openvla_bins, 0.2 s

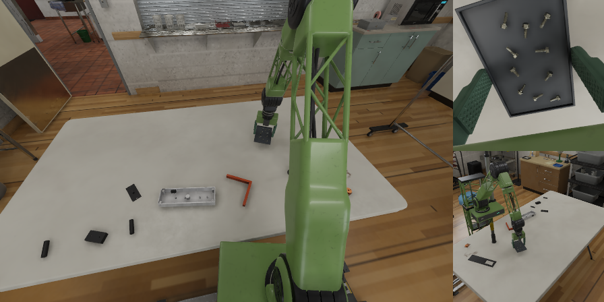R 223 -106 1024, 0 67 75, 97 19 -16, 96. Base. Head 2 48. Camera 747, 0 -67 -74

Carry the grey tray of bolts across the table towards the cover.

130 130 132 128 127 127 211 128 128 128 128 128
